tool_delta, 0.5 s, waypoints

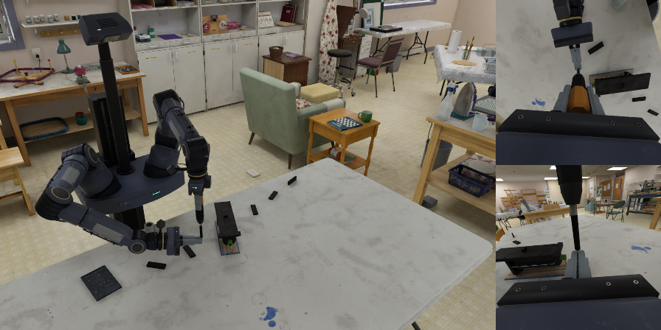R -176 943 1072, 97 12 19, 19 1 -98, 1. L -166 773 1073, 0 100 1, 5 -1 100, 28. Base. Camera 1081, 1 50 87, 100 -1 0

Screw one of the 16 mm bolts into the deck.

R500500500500500500499 L501500499500501385472 B500500500
